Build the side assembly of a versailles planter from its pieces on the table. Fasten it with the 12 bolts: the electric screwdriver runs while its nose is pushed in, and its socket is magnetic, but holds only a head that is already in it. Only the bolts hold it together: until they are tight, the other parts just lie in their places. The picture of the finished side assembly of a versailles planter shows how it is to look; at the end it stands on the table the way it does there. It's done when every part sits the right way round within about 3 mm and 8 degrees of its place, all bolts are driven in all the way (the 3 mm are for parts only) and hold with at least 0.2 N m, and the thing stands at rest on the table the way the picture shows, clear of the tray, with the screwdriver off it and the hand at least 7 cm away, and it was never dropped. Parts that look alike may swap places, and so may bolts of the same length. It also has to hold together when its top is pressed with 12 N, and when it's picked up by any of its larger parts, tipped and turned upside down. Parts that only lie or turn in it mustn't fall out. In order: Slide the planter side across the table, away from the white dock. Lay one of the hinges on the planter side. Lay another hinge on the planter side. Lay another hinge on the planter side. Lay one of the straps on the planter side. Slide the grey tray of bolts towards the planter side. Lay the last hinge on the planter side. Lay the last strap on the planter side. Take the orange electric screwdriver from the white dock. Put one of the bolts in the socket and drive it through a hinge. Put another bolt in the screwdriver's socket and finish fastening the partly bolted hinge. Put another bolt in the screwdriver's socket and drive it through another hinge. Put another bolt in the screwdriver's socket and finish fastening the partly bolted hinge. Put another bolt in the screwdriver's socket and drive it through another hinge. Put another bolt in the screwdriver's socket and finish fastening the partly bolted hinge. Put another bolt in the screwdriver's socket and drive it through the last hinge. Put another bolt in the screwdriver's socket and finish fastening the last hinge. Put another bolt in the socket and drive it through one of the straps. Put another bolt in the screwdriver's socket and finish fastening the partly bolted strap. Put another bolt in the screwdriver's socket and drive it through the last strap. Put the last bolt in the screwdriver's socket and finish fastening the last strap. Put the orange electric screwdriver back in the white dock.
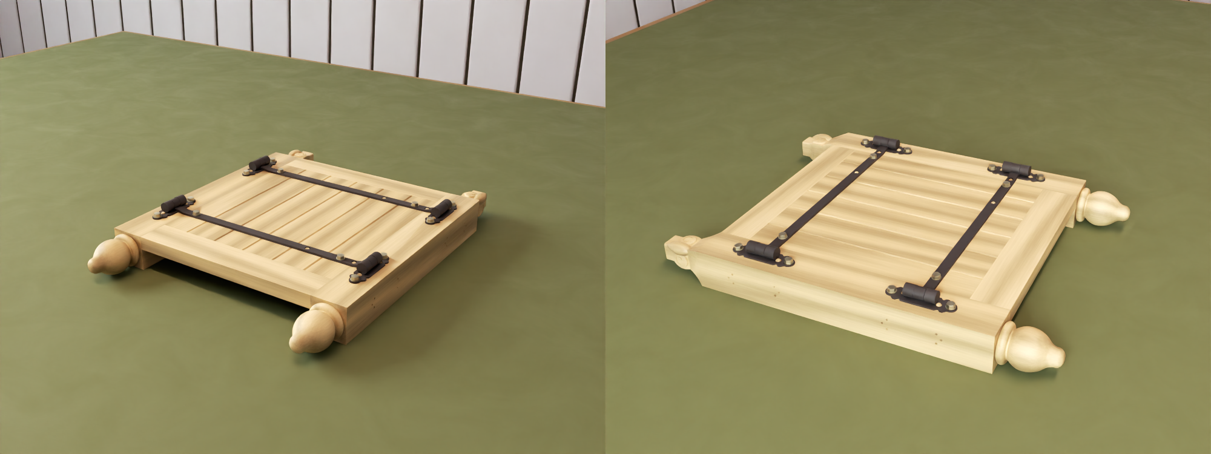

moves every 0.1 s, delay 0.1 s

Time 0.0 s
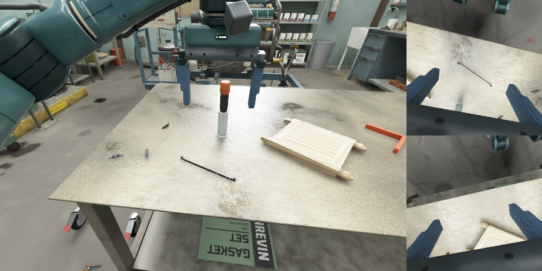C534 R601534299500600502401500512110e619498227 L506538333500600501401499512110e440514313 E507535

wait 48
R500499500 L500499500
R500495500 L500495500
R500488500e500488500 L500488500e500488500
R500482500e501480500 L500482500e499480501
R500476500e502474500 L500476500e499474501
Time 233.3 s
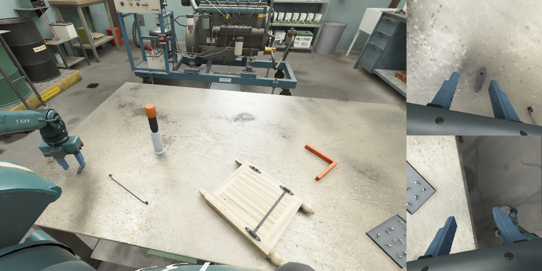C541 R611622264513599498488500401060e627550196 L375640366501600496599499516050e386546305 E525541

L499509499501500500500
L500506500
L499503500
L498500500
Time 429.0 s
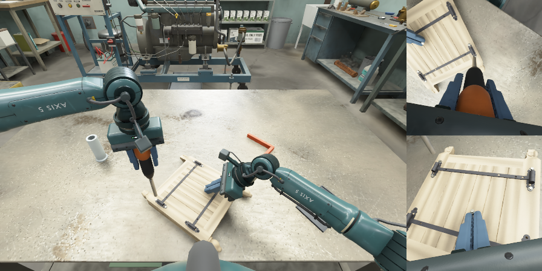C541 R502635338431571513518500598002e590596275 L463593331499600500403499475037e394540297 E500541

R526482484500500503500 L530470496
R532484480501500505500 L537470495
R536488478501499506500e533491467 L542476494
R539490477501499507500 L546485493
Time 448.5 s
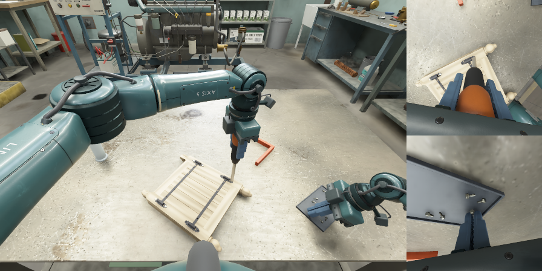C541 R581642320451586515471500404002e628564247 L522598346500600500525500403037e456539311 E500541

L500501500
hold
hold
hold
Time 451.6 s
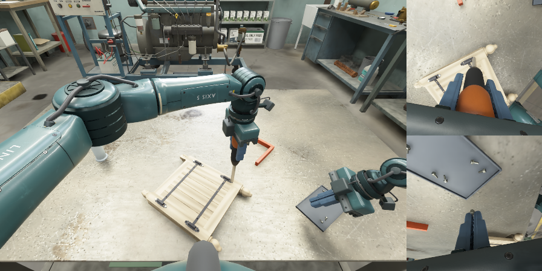C541 R577627321447584515495514401002e630558246 L523601347500600500525500403037e456540312 E500541

R473498504529459502500
R473499504531459501500 L499505500
R474499505533460501500
R474499504534461501500
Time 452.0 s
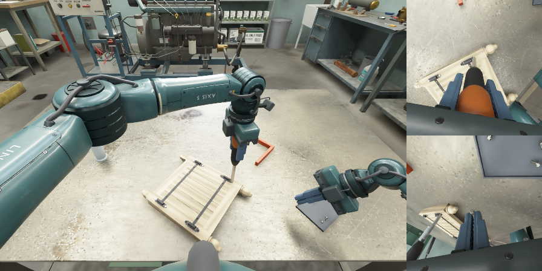C541 R567627323437576515547553430002e628563247 L522601347500600500525500403037e456540312 E500541

R474500504535463501500
R474500504536464501500
R475499505538465501500 L499505500
R475498504539466501500
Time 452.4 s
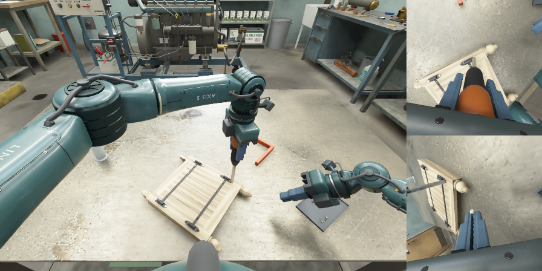C541 R556627325428567515568574498002e625571249 L522601347500600500525500403037e456540312 E500541

R474498504540467501500
R474499504541469501500
R474499504542470501500 L499505500
R474499504543472501500
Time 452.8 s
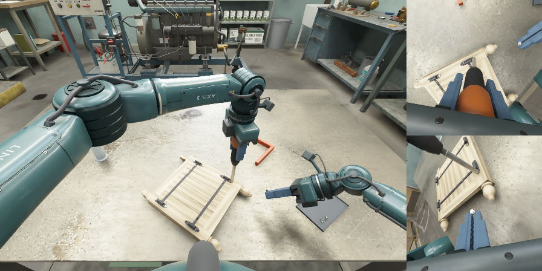C541 R545626327419557516551553567002e619581250 L522601347500600500525500403037e456540312 E500541

R473501505540475501500
R471503506534480500500 L499505500
R469506507524487500500
R467511507513493500500
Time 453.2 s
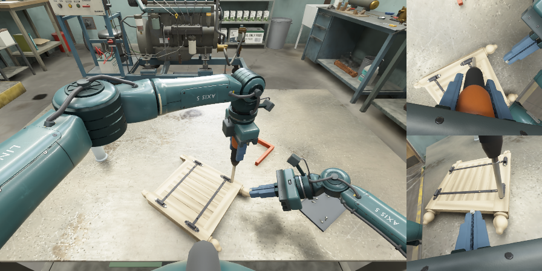C541 R533626330414547516522507597002e611590252 L522601347500600500525500403037e456540312 E500541

R468513506505497500500 L499505500
R471513505
R478512503
R487510503 L500505500
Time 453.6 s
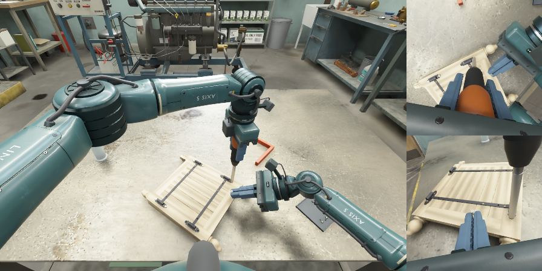C541 R520632333413546516518500598002e603597256 L522601347501600500525500403037e456540312 E500541

R495508502
R499508500
R500506499 L499505500
hold
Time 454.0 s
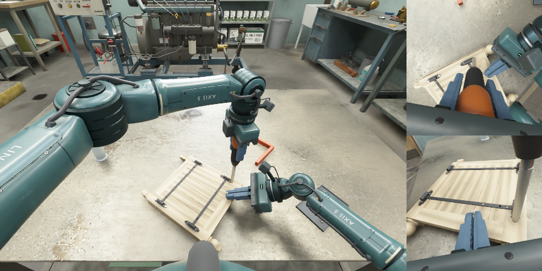C541 R517635333413546517518500598002e600599258 L523601347500600500525500403037e456540312 E500541

L499506500
hold
hold
hold
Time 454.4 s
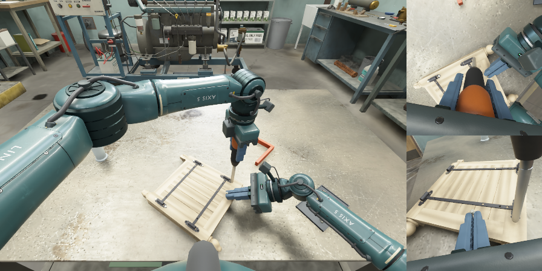C541 R517635334413546517519500598002e600599258 L523601347500600500525500403037e456540312 E500541

hold
hold
hold
hold
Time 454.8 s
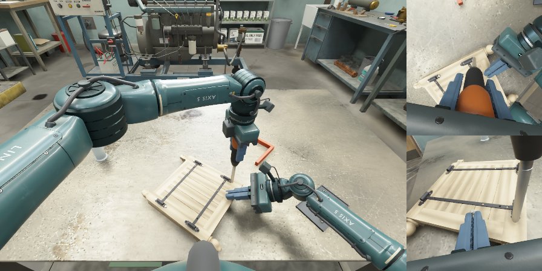C541 R517635334413546517519500598002e600599258 L523601347500600500525500403037e456541312 E500541

hold
hold
hold
hold
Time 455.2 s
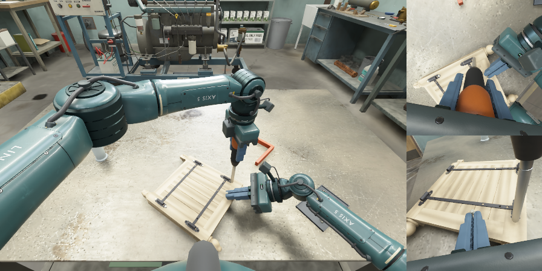C541 R517635334413546517519500598002e600599258 L523601347500600500525500403037e456541312 E500541

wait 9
L499504500
L499501500
L500497500
L500495500
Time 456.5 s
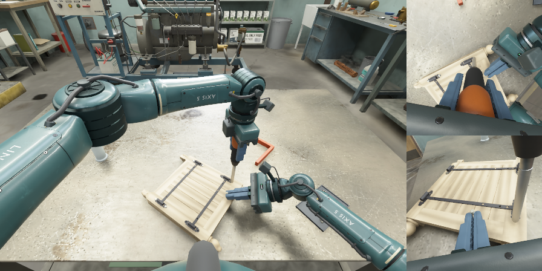C541 R517635333413546517519500598002e600599258 L522601347500600500525500403037e456540312 E500541

L500492500
L500485500
R500503499 L500482499
R502498498 L501484498
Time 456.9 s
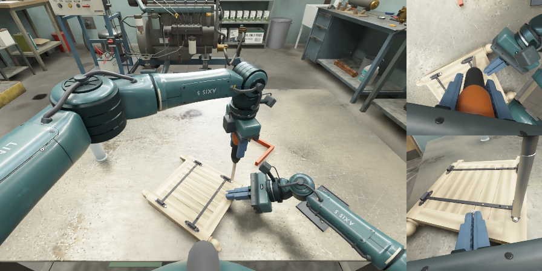C541 R517635333413546517518500598002e600599257 L523597347500600500525500403037e456538311 E500541

R505492495 L501484496
R510484493500500498500 L503478493
R515480490500500496500 L505470489
R522480485499500492500 L508469481
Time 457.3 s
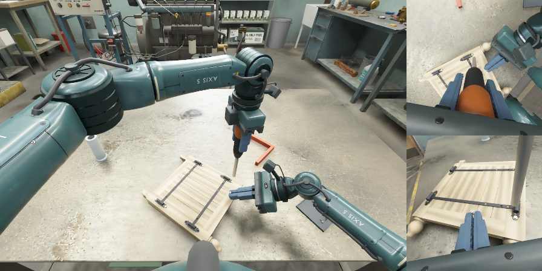C541 R520630331414548516519499598002e603597256 L523588344500600500525500403037e456534311 E500541

R527484482497500488500 L510474473
R528489481497500486500 L513484466
R526493483497499487500 L514494463
R521495487498499490500 L514500464
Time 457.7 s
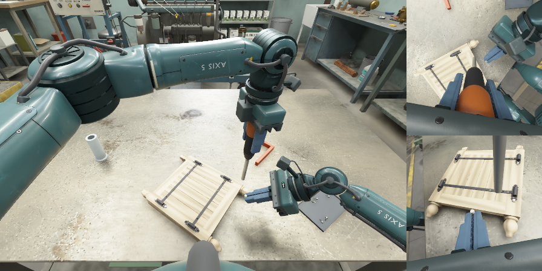C541 R531624323424563515519500598002e615586253 L528579332500600500525500403037e456528311 E500541

R514497491499500493500 L512502468500500499500
R506499495 L509502476
R502500498500500499500 L506501485
L503500493
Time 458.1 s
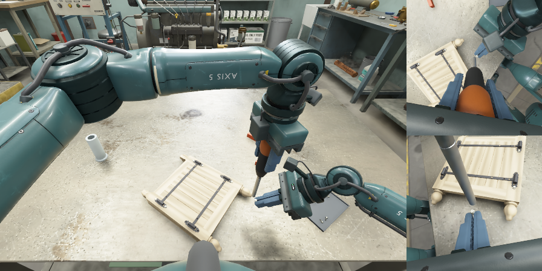C541 R536623320429569514519500598002e619580251 L532580320501600500525500403037e458528310 E500541

hold
hold
hold
L500499500
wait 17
L500500500500498500500
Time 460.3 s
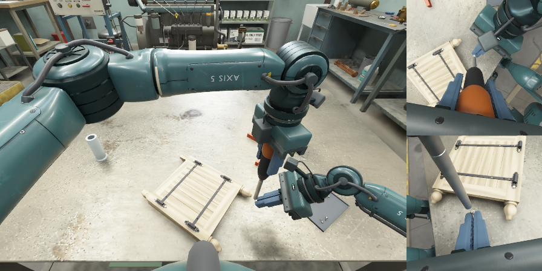C541 R537623320429569514518499598002e620580251 L533580319501600500525500403037e458528310 E500541

R499499500 L501501500500495500500
R498498499 L502502500500492500500
R499498499 L502502500500491500500
R500498499 L501502501500492500500
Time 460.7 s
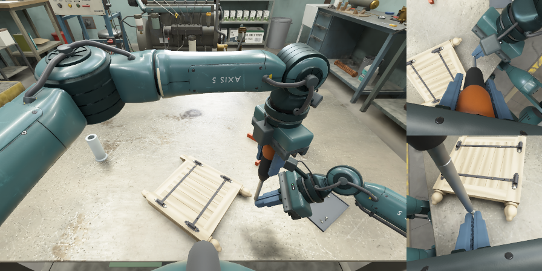C541 R536622320429569514518499598002e619580251 L533581319501600500533500406037e459528310 E500541

hold
hold
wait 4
L500499500500499500500
hold
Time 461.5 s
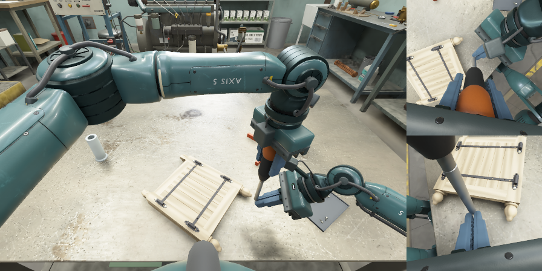C541 R536622320429569514518499598002e620579251 L534582319501600500538500408037e459528310 E500541

hold
hold
R499498500
R499497500
hold
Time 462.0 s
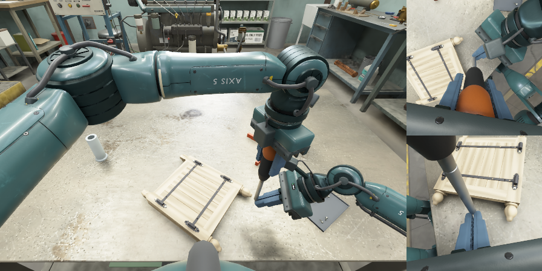C541 R536622320429570514518499598002e620579251 L534582319501600500539500408037e459528310 E500541

R500498500 L500499499500504500500
L500500500500518500500
L500500500500531500500
L499500501500537500500
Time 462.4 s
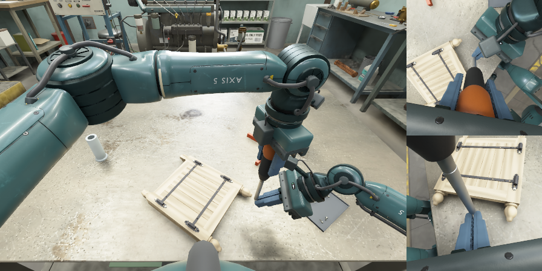C541 R536621320430570514518499598002e620579251 L534582319500600500522500402037e459528310 E500541

R500498500 L499500501500538500500
L500500500500539500500
L500500500500539500500
R500499500 L500501500500538500500
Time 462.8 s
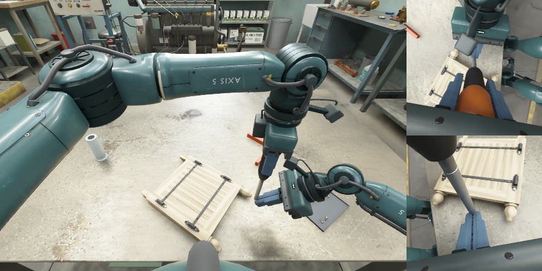C541 R536621320429570514518499598001e620579251 L534581320500600500466500406037e459530310 E500541

L500501501500538500500
L500500501500539500500
L500500501500539500500
L501500500500538500500
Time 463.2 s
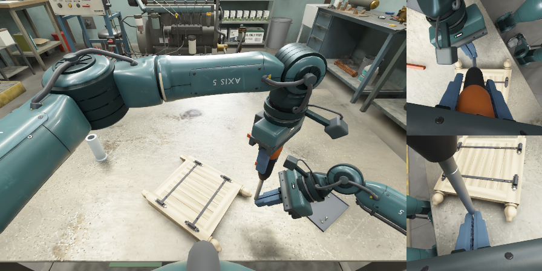C541 R536621320430570514518499598002e620579251 L534582320500600499421500439037e459531310 E500541

L501500500500534500500
L501500500500521500500
L500500500500508500500
hold
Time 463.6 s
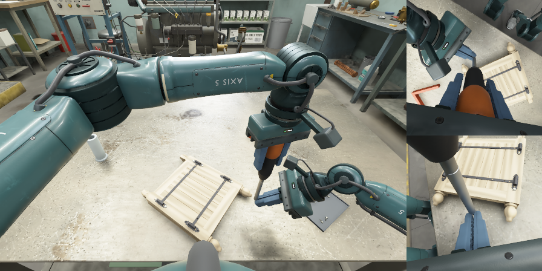C541 R536621320429570514518499598002e620579251 L535582320499600499403499474037e460531310 E500541

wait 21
R500498500
hold
L500500500500490500500
L500501499500475500500
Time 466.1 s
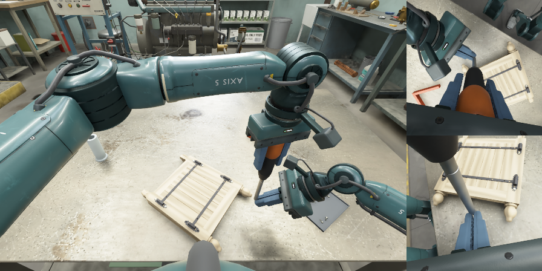C541 R536621320430570514518499598002e620579251 L535581320500600499404499473037e460531310 E500541

R500499500 L499501499500467500500
L500500499500465499500
L500499499500465499500
L500499499500464500500
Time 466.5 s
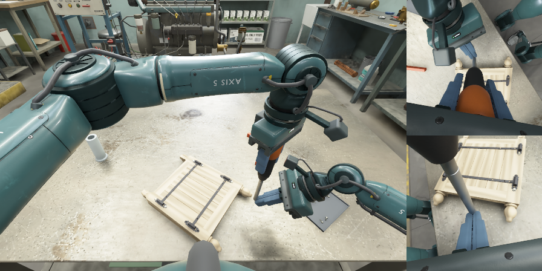C541 R536621320429569513518499598000e620579251 L534582320500600499423499437037e459531310 E500541

L500499499500465499500
L500500499500465499500
L500500500499465499500
L500499500499465500500
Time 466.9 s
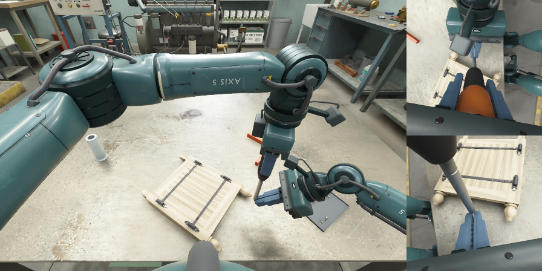C541 R536621320429569514518499598002e620579251 L534582319500600500471500404037e459530310 E500541

L500499499500464500500
L500500498500465500500
L500500499500475499500
hold
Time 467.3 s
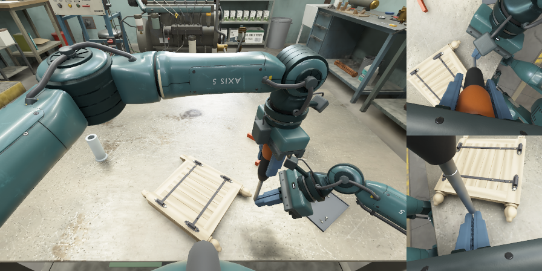C541 R536621320429570513518499598002e620579251 L533582319500600500521500402037e459529310 E500541

L500499499500498500500
hold
hold
L500500500
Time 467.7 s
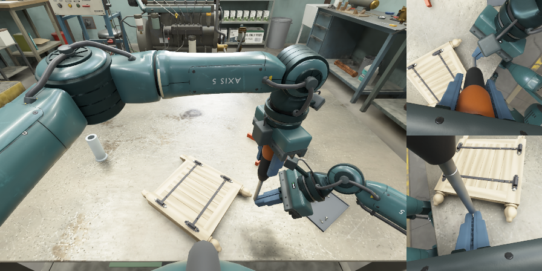C541 R536621320429569514518499598002e620579251 L533582319500600500525500403037e459528310 E500541

hold
hold
hold
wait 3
L501498500
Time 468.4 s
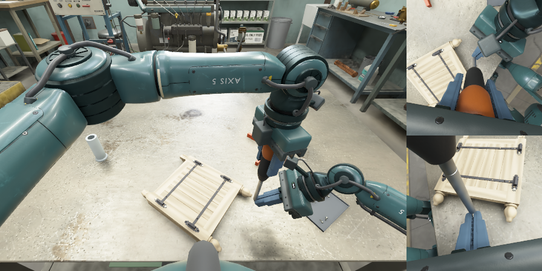C541 R536621320429570514518499598002e620579251 L533582319500600500525500403037e459528310 E500541

hold
hold
hold
hold
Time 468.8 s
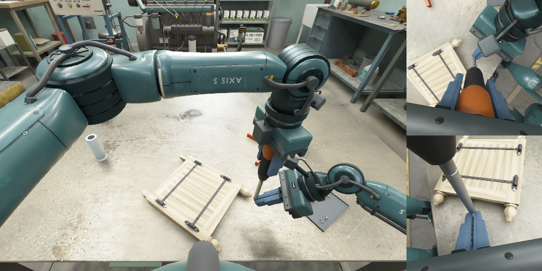C541 R536621320429569514518499598001e620579251 L533582319500600500525500403037e459528310 E500541

hold
hold
L500499499499500499500
L500498500
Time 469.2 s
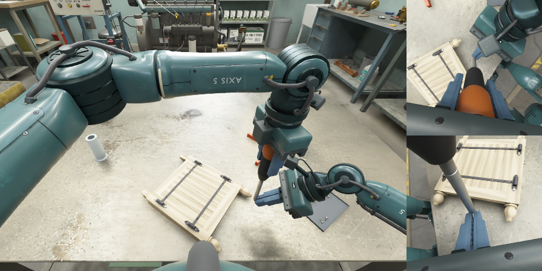C541 R536621320429569514518499598002e620579251 L533582319500600500525500403037e459528310 E500541

hold
hold
L500498499
hold
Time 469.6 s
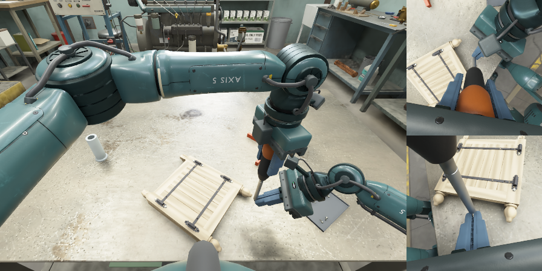C541 R536621320429569514518499598001e620579251 L533581319500600500525499403037e459528310 E500541

hold
hold
R500501500500500500514
R500501500500500500508
